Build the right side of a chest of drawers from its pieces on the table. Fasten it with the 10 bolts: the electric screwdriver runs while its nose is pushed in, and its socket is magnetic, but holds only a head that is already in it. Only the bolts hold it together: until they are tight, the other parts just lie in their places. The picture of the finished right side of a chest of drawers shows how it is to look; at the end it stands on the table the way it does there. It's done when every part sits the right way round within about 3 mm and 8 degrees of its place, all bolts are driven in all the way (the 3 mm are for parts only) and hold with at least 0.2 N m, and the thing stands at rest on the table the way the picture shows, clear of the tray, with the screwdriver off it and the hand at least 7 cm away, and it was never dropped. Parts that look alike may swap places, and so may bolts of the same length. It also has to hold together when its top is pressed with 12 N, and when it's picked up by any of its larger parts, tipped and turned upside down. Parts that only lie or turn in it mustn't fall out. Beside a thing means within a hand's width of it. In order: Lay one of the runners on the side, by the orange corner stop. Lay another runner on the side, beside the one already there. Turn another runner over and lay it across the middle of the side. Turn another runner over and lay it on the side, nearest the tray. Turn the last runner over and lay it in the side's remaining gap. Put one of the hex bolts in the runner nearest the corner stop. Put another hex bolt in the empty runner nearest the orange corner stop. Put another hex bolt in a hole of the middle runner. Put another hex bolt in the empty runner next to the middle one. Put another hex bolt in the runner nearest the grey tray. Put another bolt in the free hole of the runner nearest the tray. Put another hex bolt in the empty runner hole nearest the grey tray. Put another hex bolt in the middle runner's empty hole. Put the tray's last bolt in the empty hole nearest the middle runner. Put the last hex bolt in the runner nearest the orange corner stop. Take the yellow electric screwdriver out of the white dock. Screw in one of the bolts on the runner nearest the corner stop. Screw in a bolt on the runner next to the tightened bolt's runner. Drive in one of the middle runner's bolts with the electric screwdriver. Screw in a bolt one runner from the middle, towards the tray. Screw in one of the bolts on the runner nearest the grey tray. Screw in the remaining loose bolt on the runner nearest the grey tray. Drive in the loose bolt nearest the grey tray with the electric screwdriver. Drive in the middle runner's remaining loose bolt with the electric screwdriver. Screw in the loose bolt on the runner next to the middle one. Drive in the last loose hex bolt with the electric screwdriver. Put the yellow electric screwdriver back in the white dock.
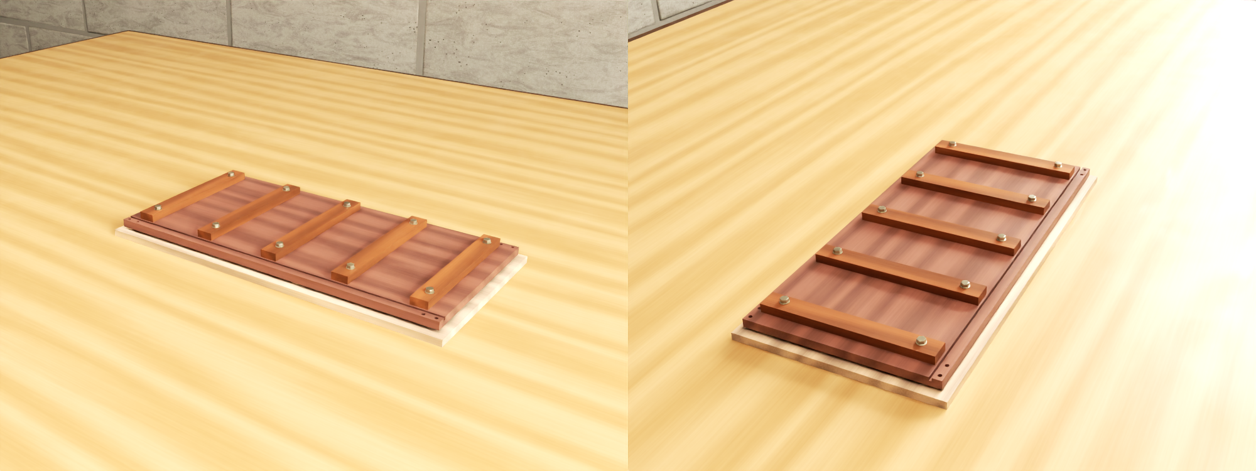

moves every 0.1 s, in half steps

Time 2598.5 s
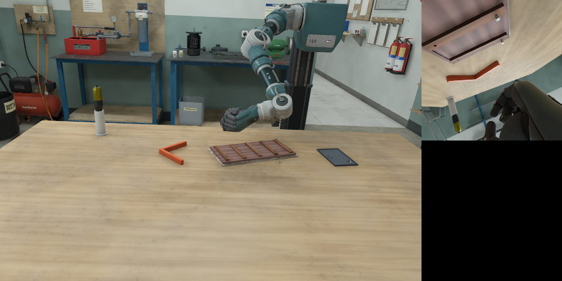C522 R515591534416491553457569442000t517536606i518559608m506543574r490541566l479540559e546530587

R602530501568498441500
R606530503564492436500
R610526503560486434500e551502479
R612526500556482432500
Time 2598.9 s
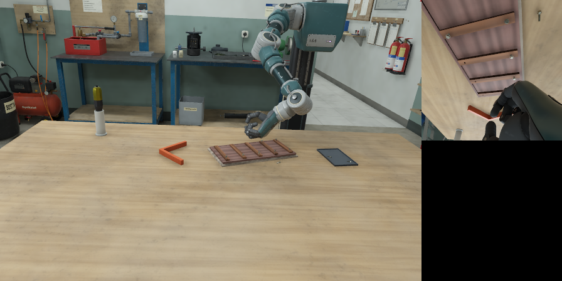C522 R537598534412507546497598479000t517536606i518559608m506543574r490541566l479540559e556531583

R616522498551478430500
R616520500545474429500e549506485
R616516500539470429500
R614512500533470430500e545500487
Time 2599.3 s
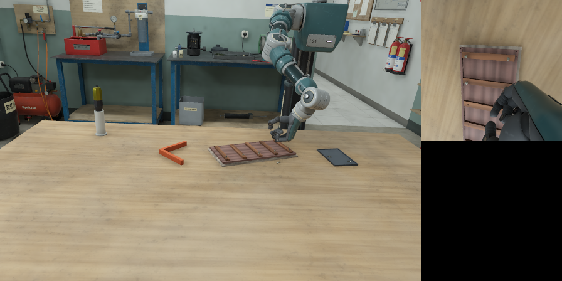C522 R560603533415537536544589514000t517536606i518559608m506543574r490541566l479540559e566532579

R614508500527470430500
R612504500522470432500
R608502501518470435500e546502493
R604498501514470439500
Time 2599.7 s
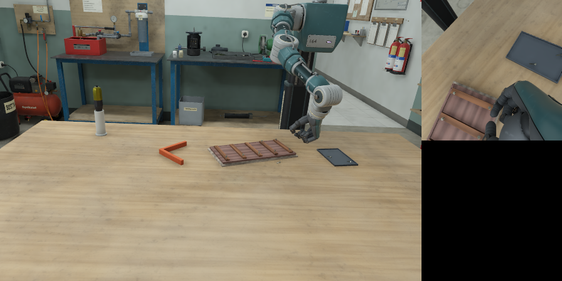C522 R583606532433569528573556538000t517536606i518559608m506543574r490541566l479540559e573532578

R600494499510472441500
R596492504506474443500e540500497
R588490504504476448500
R580488503501480452500
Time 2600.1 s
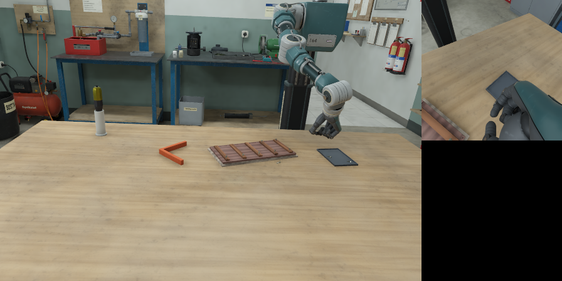C522 R603605531459589521580524555000t517536606i518559608m506543574r490541566l479540559e581532577

R574488503501482456500
R564486504499484460500e522498497
R558486504498486466500
R548486503496488472500
